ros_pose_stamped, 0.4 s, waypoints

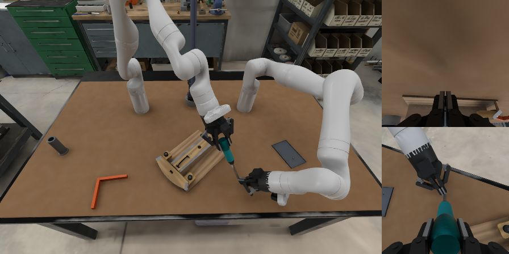R 501 99 235, 35 40 -85, 46 -86 -22, 34. L 580 202 65, -37 -48 -79, 79 -61 0, 2. Camera 879 -33 772, -65 1 -76, 2 100 0
right_pose: {position: {x: 0.5009, y: 0.0993, z: 0.2352}, orientation: {x: -0.939, y: -0.203, z: -0.222, w: 0.167}}
right_gripper: {position: 0.0338}
left_pose: {position: {x: 0.5800, y: 0.2018, z: 0.0646}, orientation: {x: 0.851, y: 0.416, z: -0.289, w: 0.141}}
left_gripper: {position: 0.0018}

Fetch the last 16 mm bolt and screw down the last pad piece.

right_pose: {position: {x: 0.5020, y: 0.0998, z: 0.2342}, orientation: {x: -0.849, y: -0.444, z: -0.261, w: 0.116}}
right_gripper: {position: 0.0000}
left_pose: {position: {x: 0.5784, y: 0.2002, z: 0.0681}, orientation: {x: 0.858, y: 0.420, z: -0.266, w: 0.130}}
left_gripper: {position: 0.0000}
